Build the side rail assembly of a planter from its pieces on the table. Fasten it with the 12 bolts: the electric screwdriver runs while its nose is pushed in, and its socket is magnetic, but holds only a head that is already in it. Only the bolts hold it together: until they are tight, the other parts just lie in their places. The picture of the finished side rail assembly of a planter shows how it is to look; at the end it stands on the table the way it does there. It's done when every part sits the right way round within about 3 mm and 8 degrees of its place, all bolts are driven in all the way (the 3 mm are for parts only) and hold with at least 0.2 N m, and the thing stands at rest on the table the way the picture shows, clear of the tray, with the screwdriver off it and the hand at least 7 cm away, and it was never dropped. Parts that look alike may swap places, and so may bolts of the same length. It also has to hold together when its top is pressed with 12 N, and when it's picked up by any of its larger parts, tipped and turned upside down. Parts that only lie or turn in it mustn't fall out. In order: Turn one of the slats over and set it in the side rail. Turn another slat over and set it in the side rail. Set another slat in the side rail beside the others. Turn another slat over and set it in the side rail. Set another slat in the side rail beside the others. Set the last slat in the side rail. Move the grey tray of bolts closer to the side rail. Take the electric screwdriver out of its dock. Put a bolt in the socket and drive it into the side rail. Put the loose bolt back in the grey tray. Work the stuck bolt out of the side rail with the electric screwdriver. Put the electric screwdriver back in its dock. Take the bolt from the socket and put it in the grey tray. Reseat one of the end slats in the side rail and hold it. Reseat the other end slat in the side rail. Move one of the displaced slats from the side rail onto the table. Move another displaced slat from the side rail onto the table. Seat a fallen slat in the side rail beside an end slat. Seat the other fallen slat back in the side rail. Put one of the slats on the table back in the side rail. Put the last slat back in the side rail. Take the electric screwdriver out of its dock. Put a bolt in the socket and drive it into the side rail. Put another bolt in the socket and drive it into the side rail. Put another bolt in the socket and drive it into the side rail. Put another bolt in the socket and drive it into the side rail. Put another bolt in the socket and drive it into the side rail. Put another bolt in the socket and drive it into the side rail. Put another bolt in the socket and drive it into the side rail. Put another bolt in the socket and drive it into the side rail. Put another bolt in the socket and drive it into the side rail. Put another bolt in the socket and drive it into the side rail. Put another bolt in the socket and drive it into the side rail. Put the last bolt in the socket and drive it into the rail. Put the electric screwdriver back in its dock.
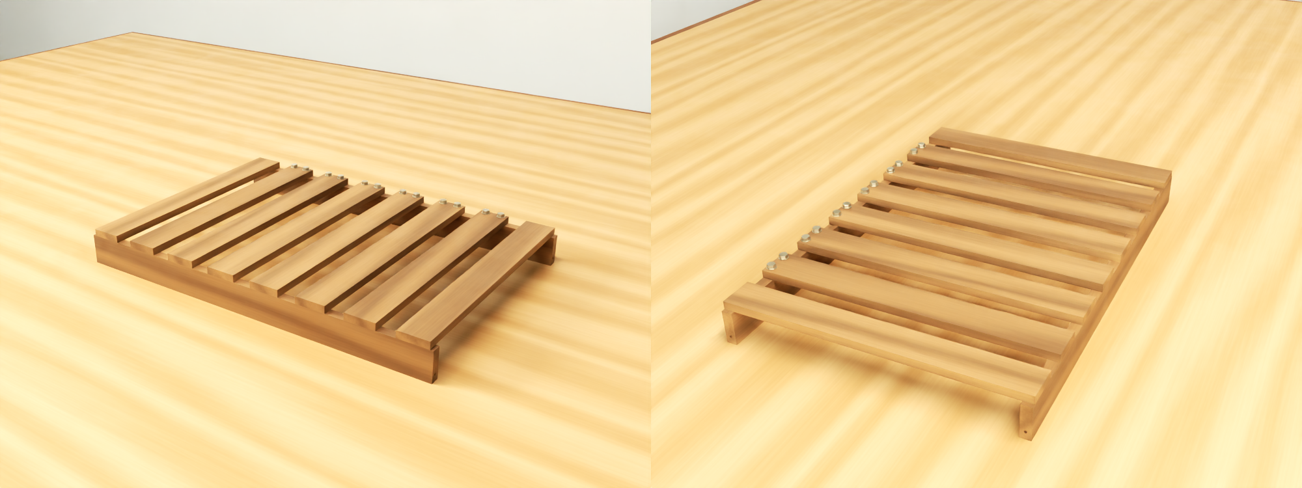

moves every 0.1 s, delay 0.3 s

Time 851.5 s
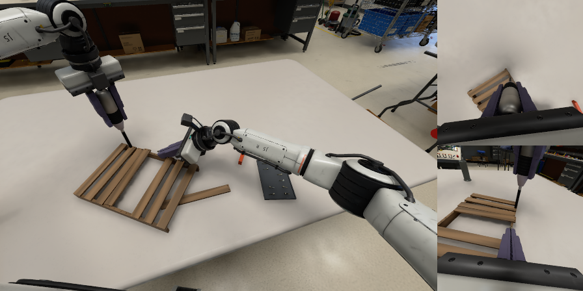C548 R451620344419555517522502598002e564571286 L422591354497600503567500574036e388527286 E506548

hold
hold
hold
hold
hold
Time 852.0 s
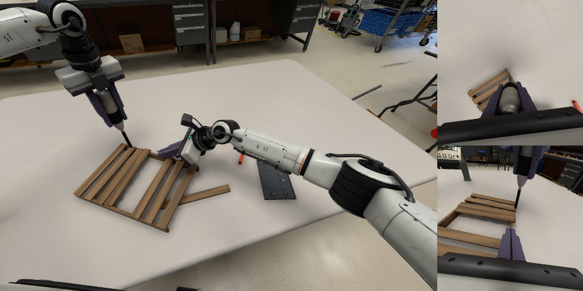C548 R451620344419555517522502598002e564571286 L422591354497600503567500574036e388527286 E506548

L503498500
L503500500
L502501500502502496500
L502501500502509496500
L502500499502516496500
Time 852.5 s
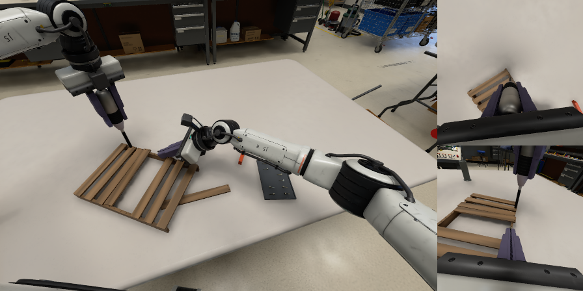C548 R451620344419556517522502598002e564571286 L422591354497600503567500574036e388527287 E506548

L502500499502518496500
R501504500 L502500499502518496500
R501501500 L502500499502519496500
R501497500 L502500499502519496500
R501489500 L502500499501519496500
